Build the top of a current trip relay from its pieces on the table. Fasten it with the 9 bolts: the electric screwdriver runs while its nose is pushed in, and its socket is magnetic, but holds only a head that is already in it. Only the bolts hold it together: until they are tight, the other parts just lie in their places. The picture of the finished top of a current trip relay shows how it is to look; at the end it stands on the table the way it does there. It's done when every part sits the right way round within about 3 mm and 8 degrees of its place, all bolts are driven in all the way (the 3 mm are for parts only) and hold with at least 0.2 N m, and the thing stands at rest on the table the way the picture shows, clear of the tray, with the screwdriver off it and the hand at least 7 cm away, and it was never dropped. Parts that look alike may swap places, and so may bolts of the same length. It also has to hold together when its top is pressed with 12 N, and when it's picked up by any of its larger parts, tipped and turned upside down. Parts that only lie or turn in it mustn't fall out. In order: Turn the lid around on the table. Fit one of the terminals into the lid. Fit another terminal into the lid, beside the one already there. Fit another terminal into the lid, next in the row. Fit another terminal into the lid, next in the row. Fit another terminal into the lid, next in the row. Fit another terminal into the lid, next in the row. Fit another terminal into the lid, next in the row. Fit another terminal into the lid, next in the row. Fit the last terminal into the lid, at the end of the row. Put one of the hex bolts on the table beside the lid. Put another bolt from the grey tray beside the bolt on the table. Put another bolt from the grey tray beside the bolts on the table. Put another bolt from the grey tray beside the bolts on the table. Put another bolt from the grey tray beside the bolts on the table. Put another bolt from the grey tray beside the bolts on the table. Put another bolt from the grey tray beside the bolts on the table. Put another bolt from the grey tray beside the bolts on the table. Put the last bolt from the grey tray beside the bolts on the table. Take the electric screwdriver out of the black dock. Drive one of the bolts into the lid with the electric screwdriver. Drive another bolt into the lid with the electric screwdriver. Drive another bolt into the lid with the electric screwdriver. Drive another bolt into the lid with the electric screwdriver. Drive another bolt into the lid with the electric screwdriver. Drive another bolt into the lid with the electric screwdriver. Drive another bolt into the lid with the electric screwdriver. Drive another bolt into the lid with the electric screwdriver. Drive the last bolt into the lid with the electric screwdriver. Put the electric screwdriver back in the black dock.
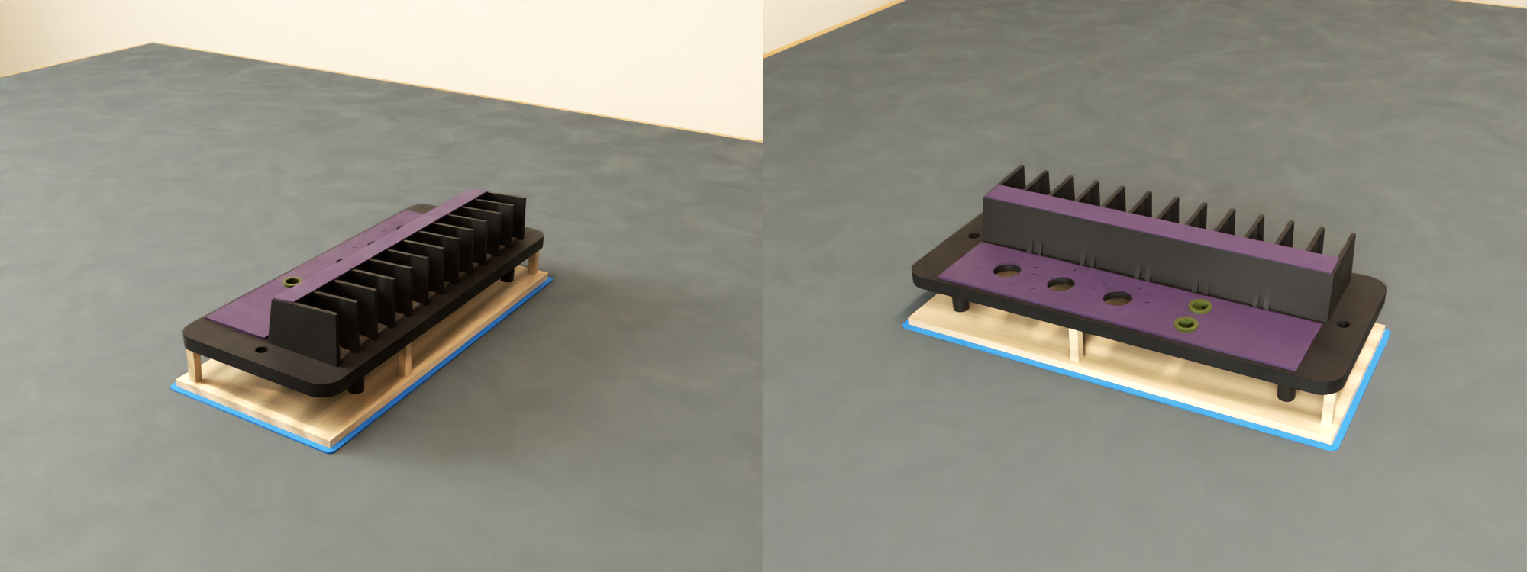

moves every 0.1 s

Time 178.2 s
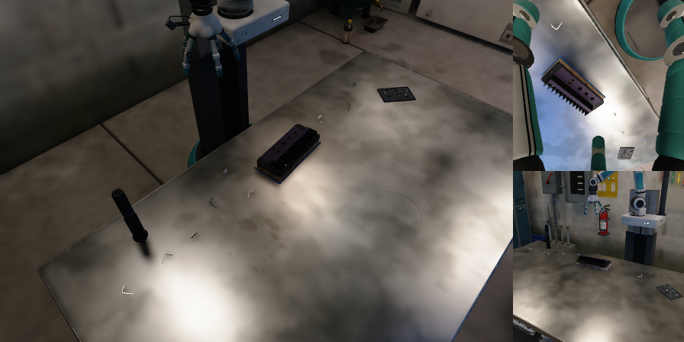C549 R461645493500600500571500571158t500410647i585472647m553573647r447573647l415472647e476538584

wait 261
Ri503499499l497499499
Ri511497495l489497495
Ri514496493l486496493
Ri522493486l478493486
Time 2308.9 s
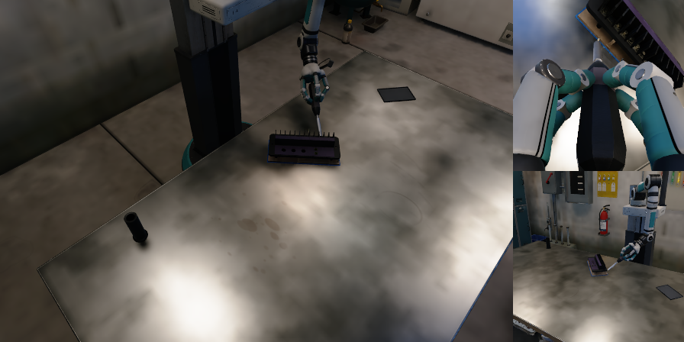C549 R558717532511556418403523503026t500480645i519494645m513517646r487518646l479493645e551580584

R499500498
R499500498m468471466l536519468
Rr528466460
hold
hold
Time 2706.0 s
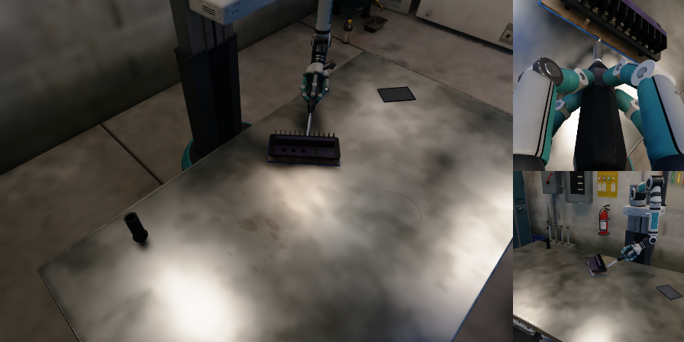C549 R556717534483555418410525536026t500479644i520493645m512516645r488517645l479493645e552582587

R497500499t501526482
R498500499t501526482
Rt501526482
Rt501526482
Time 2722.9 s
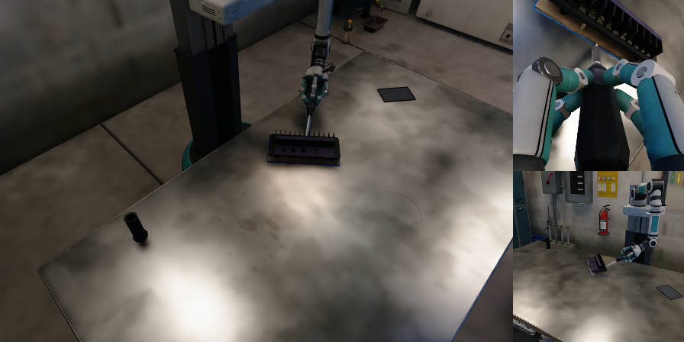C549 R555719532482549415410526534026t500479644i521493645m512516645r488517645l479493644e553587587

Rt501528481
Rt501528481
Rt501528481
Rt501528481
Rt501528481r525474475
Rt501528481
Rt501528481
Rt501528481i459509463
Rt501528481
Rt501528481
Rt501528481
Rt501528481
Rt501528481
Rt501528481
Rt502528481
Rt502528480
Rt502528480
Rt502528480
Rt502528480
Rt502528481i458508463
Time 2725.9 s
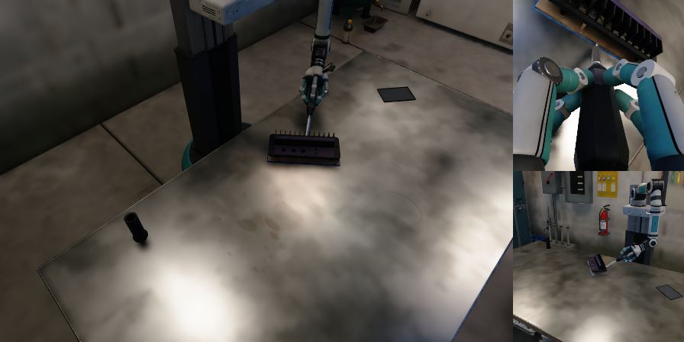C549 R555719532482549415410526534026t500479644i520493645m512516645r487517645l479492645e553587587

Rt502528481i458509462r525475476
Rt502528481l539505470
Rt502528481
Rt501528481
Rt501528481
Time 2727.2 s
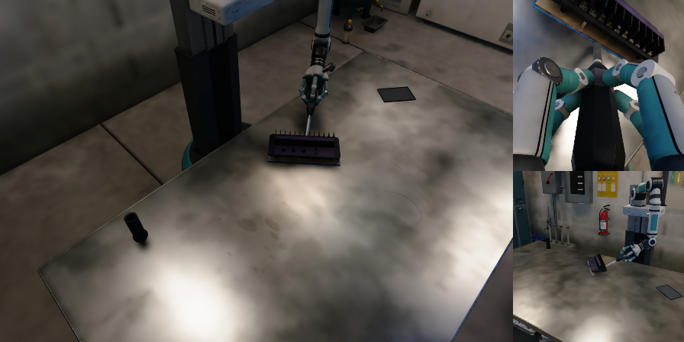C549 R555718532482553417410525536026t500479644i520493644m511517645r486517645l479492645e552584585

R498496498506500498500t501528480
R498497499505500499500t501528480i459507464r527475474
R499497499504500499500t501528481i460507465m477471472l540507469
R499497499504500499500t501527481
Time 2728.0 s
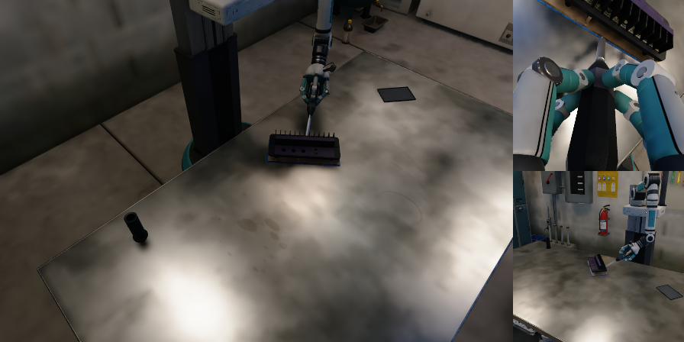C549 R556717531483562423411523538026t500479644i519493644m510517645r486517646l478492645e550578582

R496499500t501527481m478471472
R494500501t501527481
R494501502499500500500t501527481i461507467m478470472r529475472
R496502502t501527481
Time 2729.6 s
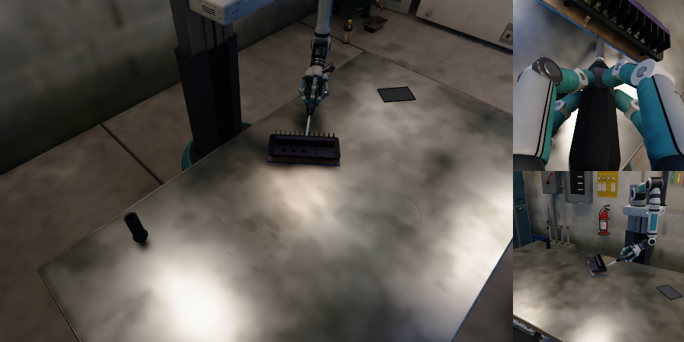C549 R555720532483555418410525536026t500479644i520492644m512516645r487518646l478493645e552584585

hold
Rl541507466
hold
hold
hold
Ri461508469
hold
Rr527473471
hold
Rl541506466
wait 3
Rm477472473
hold
hold
Ri462508469r527473470
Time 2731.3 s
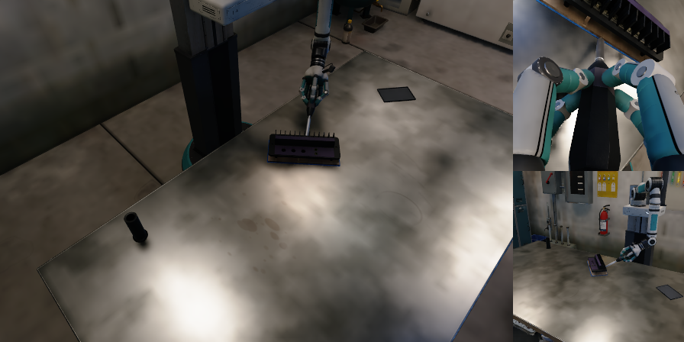C549 R555720532483555418410525536026t500479644i520493644m512516645r487517645l479493645e552584585

Rl541506465
hold
Ri462508470
hold
hold
hold
Ri462509470r527472470
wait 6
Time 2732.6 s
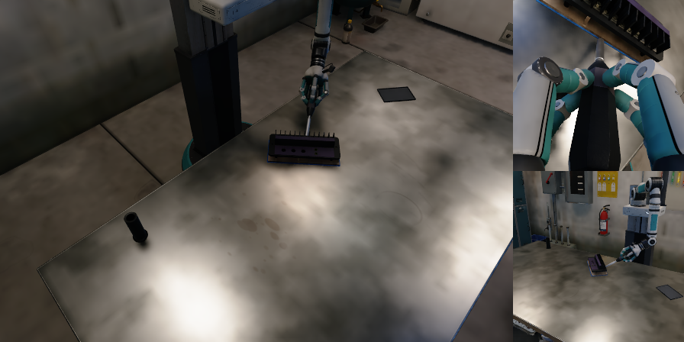C549 R555720532483555418410525536026t500479644i520493644m512516645r487517645l479493645e552584585

hold
hold
Ri462508471
Rl542507465
hold
hold
Rr528472469
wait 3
Rl542507464
hold
R498498499t500527482
R498497498
R499497498499500500500
R499498499498500500500
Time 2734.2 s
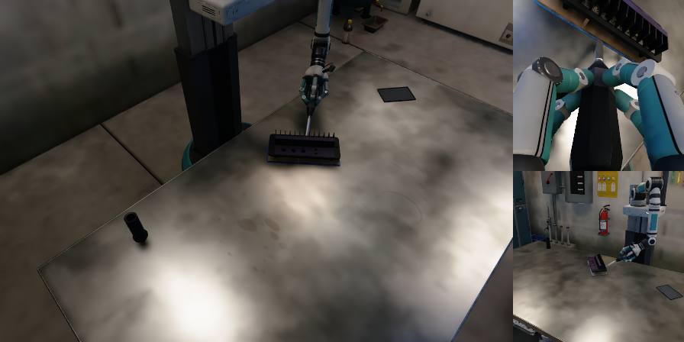C549 R555719532482554418410525535026t500479644i520493644m512516645r487517645l479493645e552584585

R499499499498500500500i461508470
R499498499498500500500
R498497499i461509469
R498497499r527472470l541506465
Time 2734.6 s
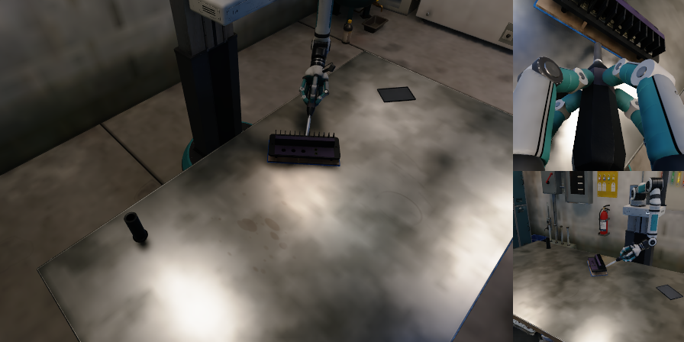C549 R555718532482552417410525535025t500479644i521492645m513516645r488517645l479493645e553585586

hold
hold
Rr526472470
hold
hold
hold
hold
hold
Rl541505465
hold
hold
hold
hold
Rm476473474
Rt500528481
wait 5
Rr525472471
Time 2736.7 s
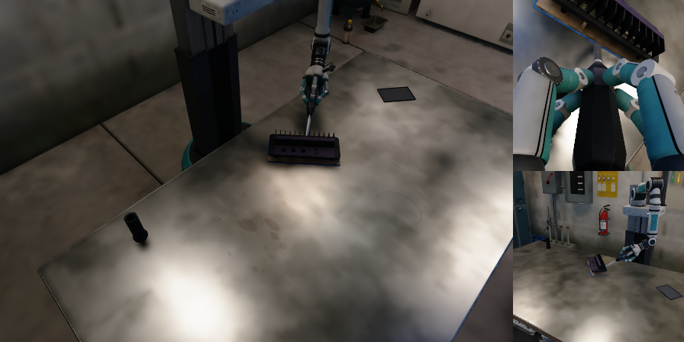C549 R555718532482552417410525535025t500479644i521492645m513516645r488517645l479493645e553585586

hold
hold
hold
R499498501
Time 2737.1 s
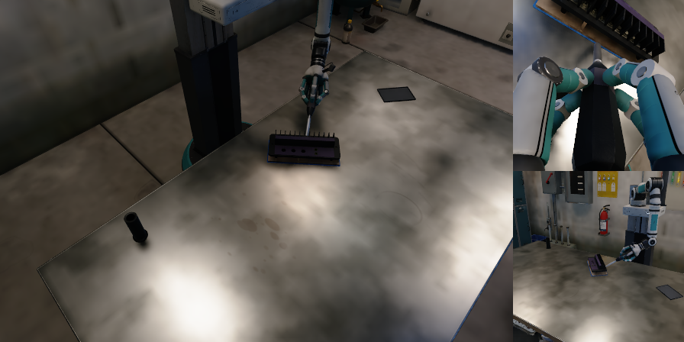C549 R555718532482552417410525535025t500479644i521493645m512516645r487517645l479492645e553585586

R499497503
R500495506
R502493508501500500500m476473473
R503493510502500500500
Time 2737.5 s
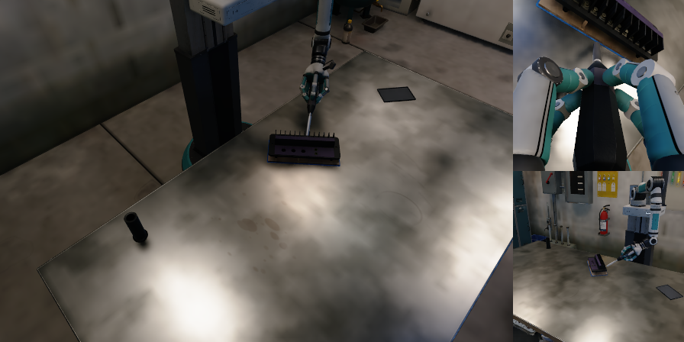C549 R556717534482553417410525535025t500479644i521493645m512516645r487517645l479492645e552583587

R502493511502501499500
R501495511502501499500
R500497509
R500498505501500500500
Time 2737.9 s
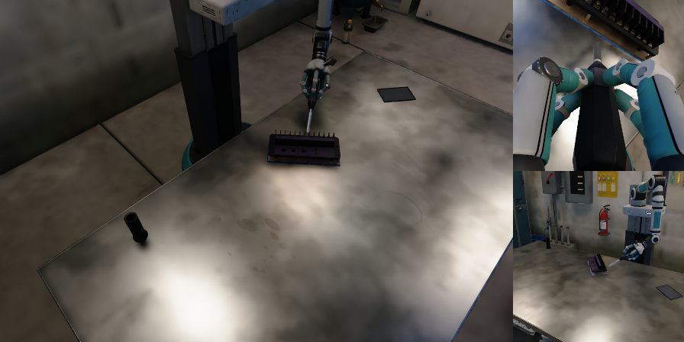C549 R557716539482555419410525537025t500479644i521493645m512516645r487517645l479492645e552581590

hold
R499498500
hold
Rl541506466
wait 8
Rr527473471
Rm477472473
Ri461509468
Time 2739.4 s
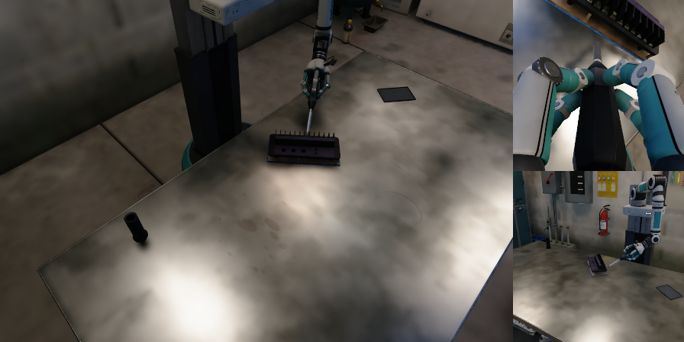C549 R557716539482556419410525537025t500479644i521493645m512516645r487517645l479492645e552580591

hold
hold
hold
hold
hold
hold
hold
Rt500528480
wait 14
R498498500
R498495500
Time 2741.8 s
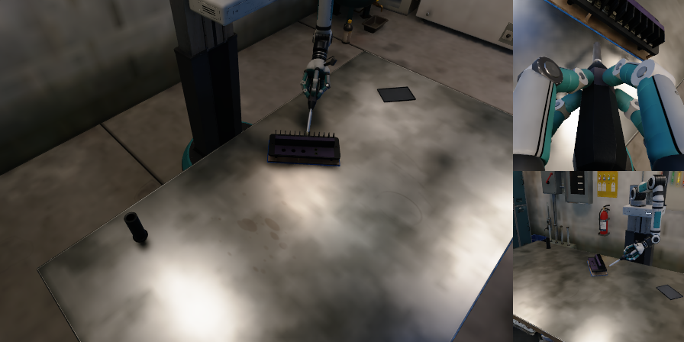C549 R557716539482556419410524537025t500479644i521493645m512516645r487517645l479492645e552580591

R497491500
R493487500
R489483498501502498500r526473471
R485473488506510489500
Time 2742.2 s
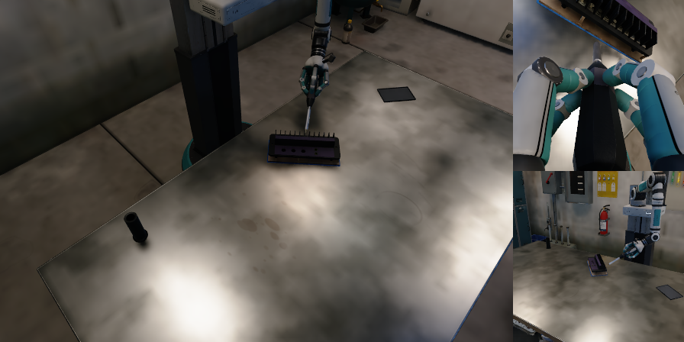C549 R554711538482556419411525538025t500479644i521493645m512516645r487517645l479492645e550575590

R481465478512519479500
R475464475514523476500
R471468477513522477500
R467471478512520479500
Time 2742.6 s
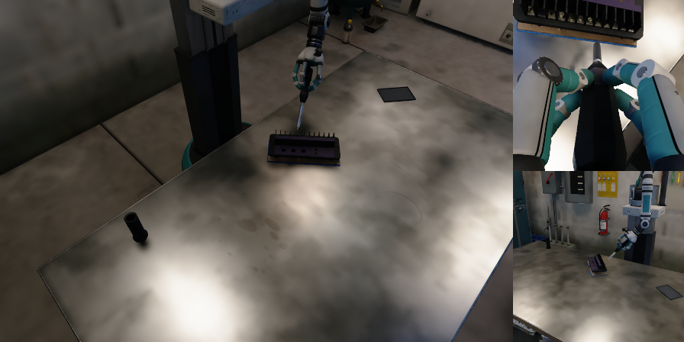C549 R545698529482576438437539567025t500479644i521493645m512516645r487517645l479492645e534552576

R464473476512519480500
R463476476511518481500
R466480477510516482500
R473486481507513487500
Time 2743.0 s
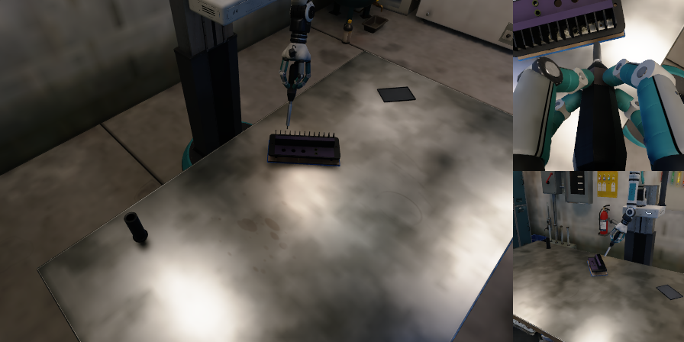C549 R531689519491589456469539586025t500479644i521493645m512516645r488517645l479492645e511536565

R481492484505509491500
R489498489
R495499493m476473473
R498499498500500500500
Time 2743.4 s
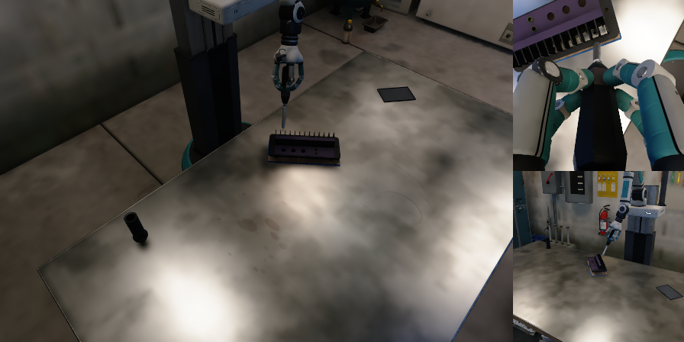C549 R526688514495592461479537590025t500479644i521493645m513516645r488517645l479492645e504534562

Rl540506467
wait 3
Rt501528480
Rt501528480i460508468
Rt501528480
Rt501528480
Rt501528480
Rt501528480
Rt501528480
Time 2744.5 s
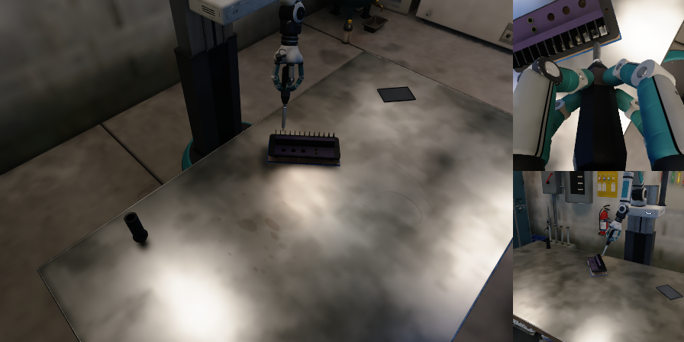C549 R526688514495592461479537591025t500479644i521493645m512516645r488517645l479492645e504534562

Rt501528480
Rt501528480m475473473
Rt501528480
Rt501528480
Rt501528480
Rt501528480
Rt501528480
Rt501528480
Rt501528480
Rt501528480
Rt501528480
Rt501528480
Rt501528480
Rt501528480
Rt501528480r525472472
Rt501528480
Rt501528480
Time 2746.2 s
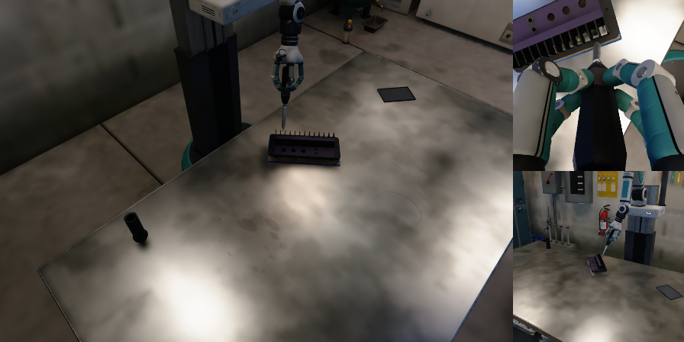C549 R526688514495592461479537591025t500479644i521493645m512516645r487517645l479492645e504534562

Rt501528480
Rt501528480
Rt501528480
Rt501528480
Rt501528480
Rt501528480
Rt501528480
Rt501528480
Rt501528480
Rt501528480r526473472
Rt501528480
Rt501528480
Rt501528480
Rt501528480
Rt501528480
Rt501528480
Rt501528480
Rt501528480
Rt501528480
Rt501528480i460508467
Rt501528480
Rt501528480
Rt501528480
Rt501528480
Rt501529480
Rt501529479
Rt501528479
Rt501528480
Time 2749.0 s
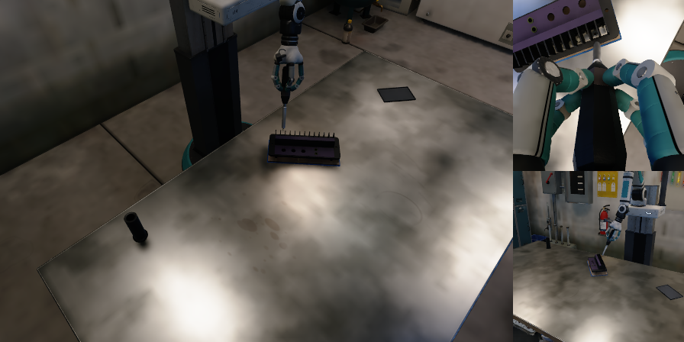C549 R526688514495592461479537591025t500479644i521493645m512516645r487517645l479492645e504534562

Rt501528480
Rt501528480
Rt501528480
Rt501528480
Rt501528480
Rt501528480
Rt501528480l540507468
Rt501528480
Rt501528480
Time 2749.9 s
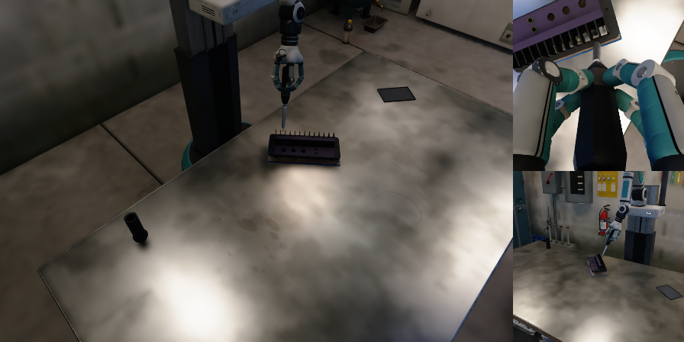C549 R526688514495592461479537591025t500479644i521493645m512516645r487517645l479493645e504534562

Rt501528480l540506468
Rt501528480m476472472r525473472
Rt501528480
Rt501528480
Rt501528480
Rt501528480
Rt501528480
Rt501528480
Rt501528480
Rt501528480
Rt501528480
Rt501528480
Rt501528480
Rt501528480
Rt501528480
Rt501528480
Rt501528480
Rt501528480
Rt501528480
Rt501528480
Rt501528480
Rt501528480
Rt501528480
Rt501528480
Rt501528480
Rt501528480
Rt501528480
Rt501528480
Rt501528480
Rt501528480
Rt501528480
Rt501528480
Rt501528480
Rt501528480
Rt501528480
Rt501528480
Rt501528480
Rt501528480
Rt501528480
Rt501528480
Rt501528480
Rt501528480
Rt501528480
Rt501528480
Rt501528480
Rt501528480
Rt501528480
Rt501528480m475472472
Rt501528480
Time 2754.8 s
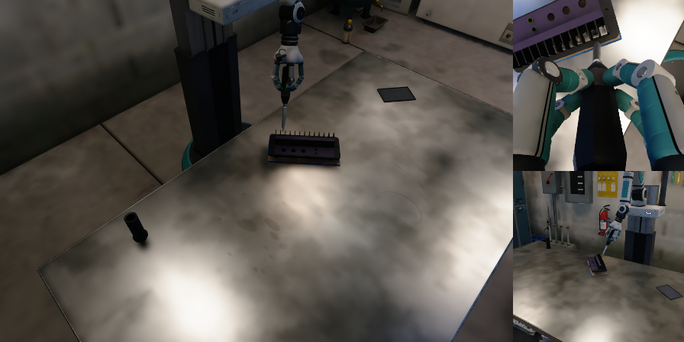C549 R526688514495592461479537591025t500479644i521493645m512516645r487517645l479493645e504534562

R498500498500500499500t501528480
R497502494t501528480
R496503490501501499500t501528480
R496503488t501528480i459507466
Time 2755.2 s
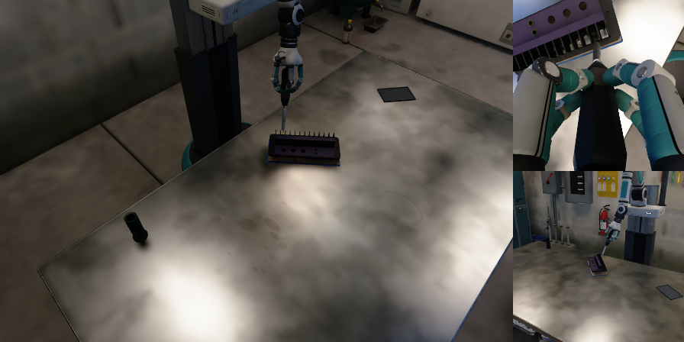C549 R525689512496592462480537591025t500479644i521493645m512516645r487517645l479493645e504535559

R496503490t501528480
R497502492500500499500t501528480
R498502496t501528481i460508467
R498503498t501528480
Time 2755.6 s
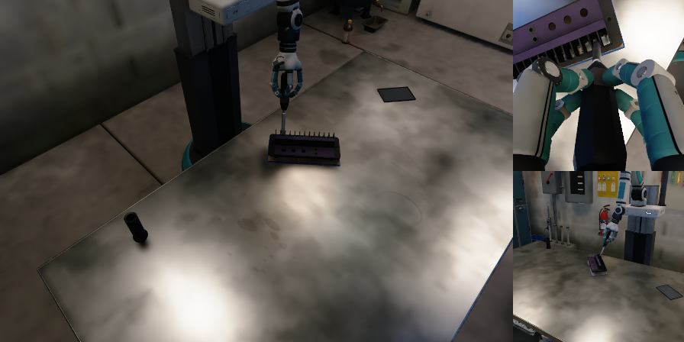C549 R525691508497593463480536591025t500479644i520493645m512516645r487517645l479493645e504537556

R499503500t501528481
R499502501t501528481r525473473
R499501502t501527481
R498501502t501527481
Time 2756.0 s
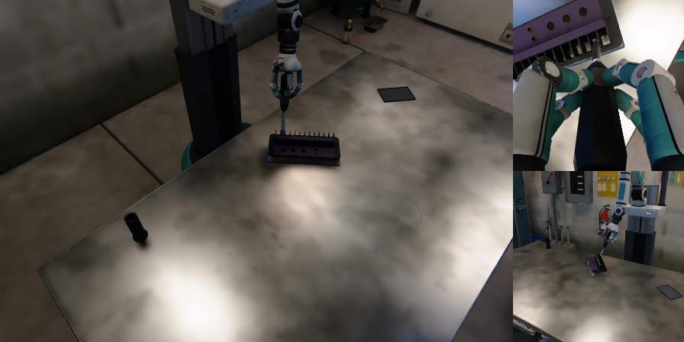C549 R525692508497593462480536591025t500479644i520493645m512516645r487517645l479493645e505538556

R498501502t501527481
R499500501501500500500t501528481
R498499498503500500500t501527481
R497498494505500500500t501528480r525473472
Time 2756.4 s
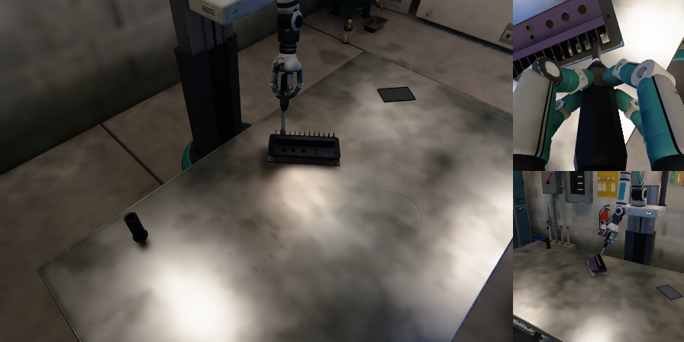C549 R525692509496593464480535592026t500479644i520493645m512516645r487517645l479493645e505538555

R497496491506500499500t501528480
R497497491507500499500t501528480
R497497490507500499500t501527480
R498497489507500499500t501527481l540506469
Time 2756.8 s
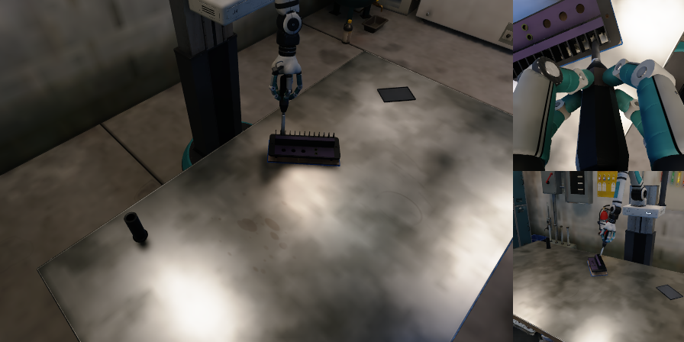C549 R524691505497596473481526595026t500479644i520493645m512516645r487517645l479493645e501537553

R498497489506500499500t501527481
R497498490506500500500t501528480
R498498489507499500500t501528480
R498497488508499499500t501528480i459508466m476472471
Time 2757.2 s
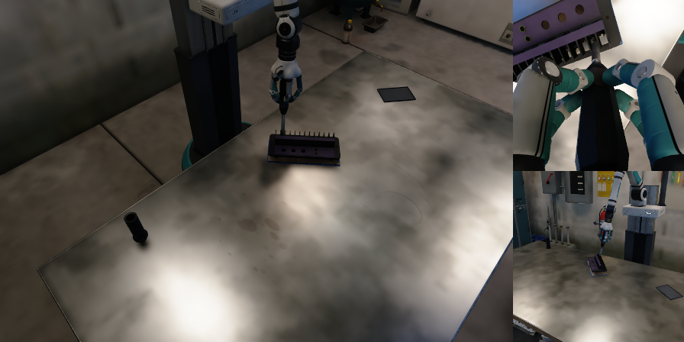C549 R524691500498598482481517597026t500479644i520493645m512516645r487517645l479493645e499538550

R497496486509500499500t501528480
R497496484509500499500t501528480
R497497482510500499500t501528480
R497498483509500499500t501528480
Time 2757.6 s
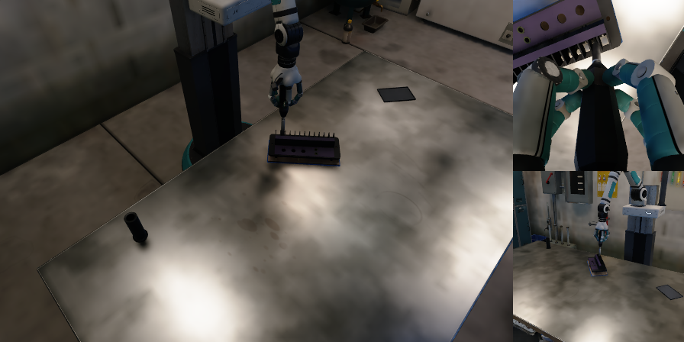C549 R523690494499600496481504598025t500479644i520493645m512516645r487517645l479493645e497541544

R498497486507500499500t501528480
R498497492504500499500t501528480
Rt501528480
R499499502500500500500t501528481
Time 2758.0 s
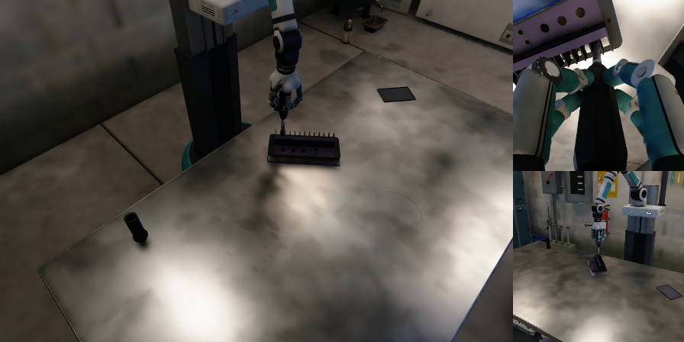C549 R523690490500600504481497598025t500479644i520493645m512516645r487517645l479493645e496544541

R500499504t501528481
Rt501527481
R499498502t501528480
Rt501528480
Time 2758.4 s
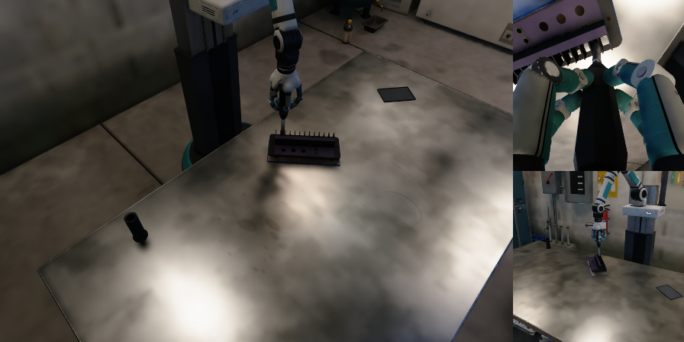C549 R523690491500600503481497598025t500479644i520493645m512516645r487517645l479493645e496544541

Rt501528480
Rt501528480
Rt501528480
Rt501528480
R500499501t501528480
R500502501t501528480
R500504501t501528480
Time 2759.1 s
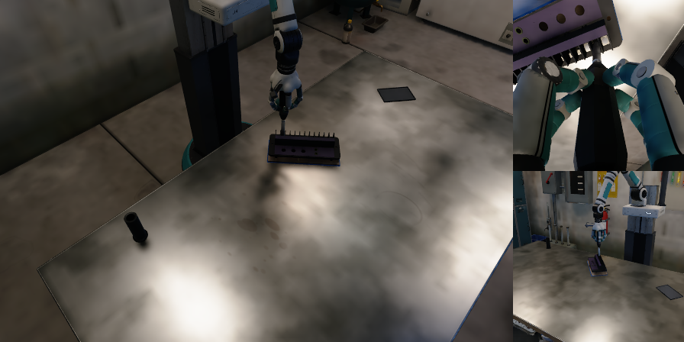C549 R523691491500600503481497598025t500479644i520493645m512516645r487517645l479493645e496544541

R499505501t501527481i460508467
R499506502t501527481
Rt501527481l539506469
R498504502t501527481m476472472r525473473
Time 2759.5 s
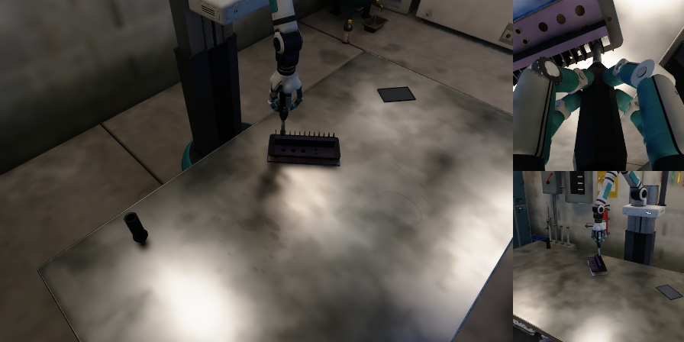C549 R523692491500600503481497598025t500479644i520493645m512516645r487517645l479493645e496545540

Rt501527481
R498505502t501527481
Rt501527481
Rt501527481
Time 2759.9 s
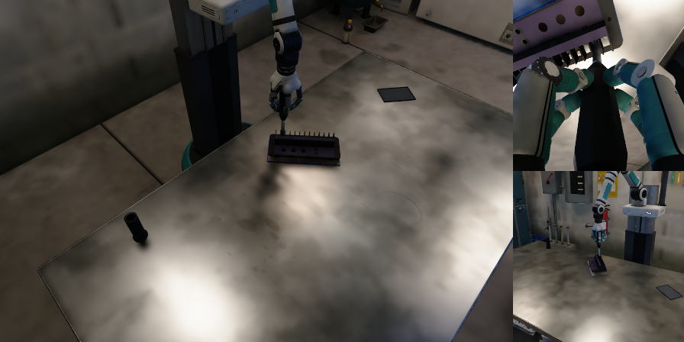C549 R523692491500600503481497598025t500479644i520493645m512516645r488517645l479493644e496545540

R499505502t501527481
Rt501527481l539505470
R498505502t501528481
R498505502t501528481
